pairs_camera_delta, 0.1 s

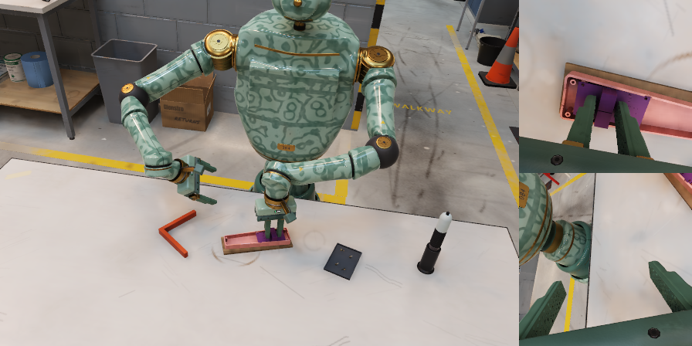R -146 38 1371, 63 31 72, 5 90 -43, 98. L 41 177 1323, -4 80 60, -98 8 -18, 24. Base. Camera 1739, 5 -79 -61

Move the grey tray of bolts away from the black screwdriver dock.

R: rotation rx=+0.1 ry=+0.0 rz=-0.1 | L: position x=+0 y=-6 z=-5 | base forward=+0 left=+0 turn_left=+0.0
